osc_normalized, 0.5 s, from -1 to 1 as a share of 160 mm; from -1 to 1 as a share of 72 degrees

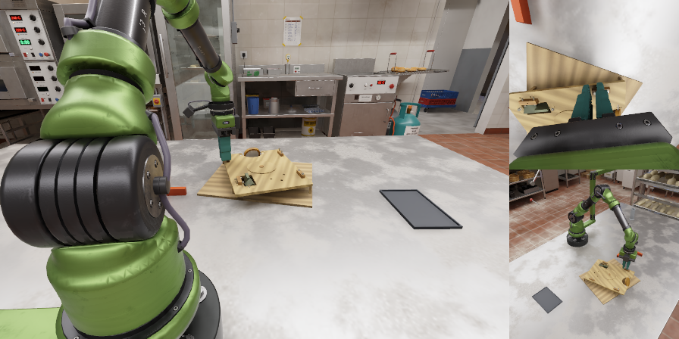R 475 -54 58, 0 -1 -100, 96 27 0, 13. Camera -174 -122 314, 90 -2 -43, -3 -100 -1

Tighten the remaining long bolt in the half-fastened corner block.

[-0.019, -0.015, 0.000, 0.001, -0.001, 0.566, 0.67]
